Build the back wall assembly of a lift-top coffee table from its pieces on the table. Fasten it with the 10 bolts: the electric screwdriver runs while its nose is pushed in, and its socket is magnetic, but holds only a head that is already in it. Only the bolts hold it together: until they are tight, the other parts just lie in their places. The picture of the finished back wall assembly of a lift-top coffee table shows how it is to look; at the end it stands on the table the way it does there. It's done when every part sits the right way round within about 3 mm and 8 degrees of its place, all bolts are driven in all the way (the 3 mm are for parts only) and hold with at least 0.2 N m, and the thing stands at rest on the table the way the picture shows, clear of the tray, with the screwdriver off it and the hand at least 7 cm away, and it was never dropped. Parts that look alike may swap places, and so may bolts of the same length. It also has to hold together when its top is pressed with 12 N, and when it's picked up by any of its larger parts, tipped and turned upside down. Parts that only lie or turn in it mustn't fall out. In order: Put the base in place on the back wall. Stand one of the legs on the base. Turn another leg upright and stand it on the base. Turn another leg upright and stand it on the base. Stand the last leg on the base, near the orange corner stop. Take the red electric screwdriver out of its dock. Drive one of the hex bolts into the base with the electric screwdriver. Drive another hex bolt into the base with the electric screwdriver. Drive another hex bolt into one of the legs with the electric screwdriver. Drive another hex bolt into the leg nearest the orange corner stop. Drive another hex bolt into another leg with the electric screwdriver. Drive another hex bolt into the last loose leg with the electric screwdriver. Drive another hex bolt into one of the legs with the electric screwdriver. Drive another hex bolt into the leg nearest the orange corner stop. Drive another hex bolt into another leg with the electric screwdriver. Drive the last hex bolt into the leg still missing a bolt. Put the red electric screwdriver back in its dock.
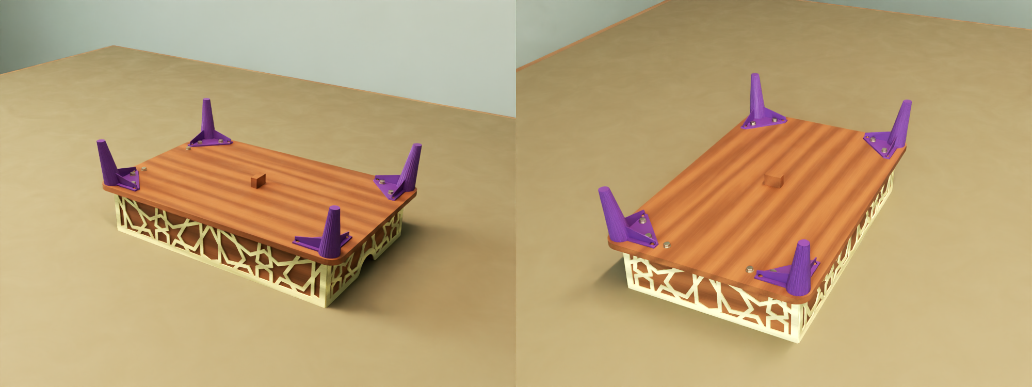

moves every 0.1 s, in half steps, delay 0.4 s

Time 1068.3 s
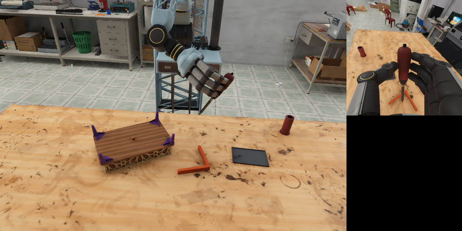C534 R539588438579541454457483411028t500472676i530523678m500524678r470521677e508466533

R401546505496506471500
R409558503495506473500e415586407
R422572502497506477500
R437582504497504481500
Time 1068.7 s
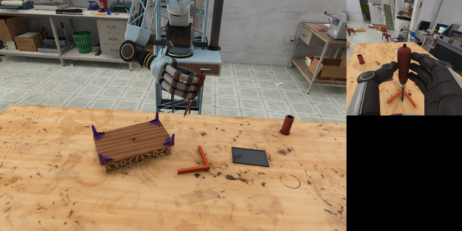C534 R517590439583520448449492414028t500472676i530523678m500524678r470521677e495475517

R454584504498502488500
R474576502499502494500e428572466
R491558500
R496538500
